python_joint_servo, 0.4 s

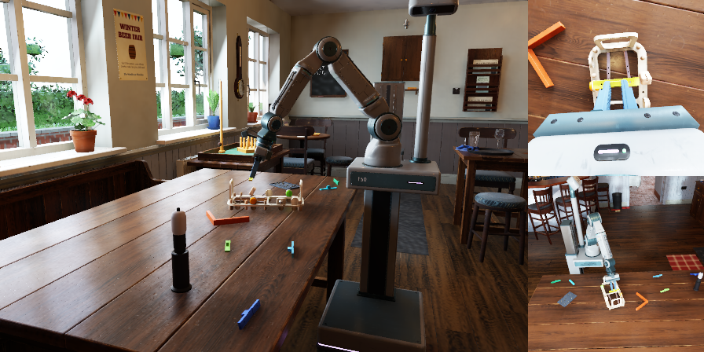R joints 69 34 6 114 -25 14 -148, 281 -491 136, 10 -32 -94, -96 -29 0, 17. Torso joints 539. Base. Camera 1773 89 444, -92 -33 -19, -34 94 0
arm.servo_j([1.208, 0.600, 0.098, 1.984, -0.442, 0.239, -2.588])
arm.gripper.move(0.017)
torso.move(0.539)
base.move(0.000, 0.000, 0.000)

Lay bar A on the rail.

arm.servo_j([1.191, 0.722, 0.058, 1.919, -0.471, 0.173, -2.568])
arm.gripper.move(0.014)
